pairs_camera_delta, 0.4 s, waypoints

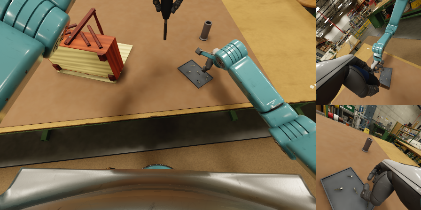R 218 -175 634, -22 32 92, 52 -76 39, 5, tips 18 32 107, 18 61 108, 6 44 74. L 33 -283 391, 4 44 90, -100 -3 6, 25, tips 17 -18 124, 24 -58 125, 6 -57 125. Base. Camera 1276, 0 -46 -89

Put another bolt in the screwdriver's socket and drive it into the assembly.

R: position x=-11 y=+10 z=+6 rotation rx=+0.0 ry=+0.2 rz=+0.4 grip=-1 thumb thumb_x=+0 thumb_y=+0 thumb_z=+0 index index_x=+0 index_y=+0 index_z=+0 middle middle_x=+0 middle_y=+0 middle_z=+0 | L: position x=+0 y=+0 z=-1 rotation rx=+0.0 ry=+0.0 rz=+0.0 grip=-15 thumb thumb_x=+0 thumb_y=-15 thumb_z=-3 index index_x=-2 index_y=+7 index_z=-2 middle middle_x=+0 middle_y=+9 middle_z=-4 | base forward=+0 left=+0 turn_left=+0.0
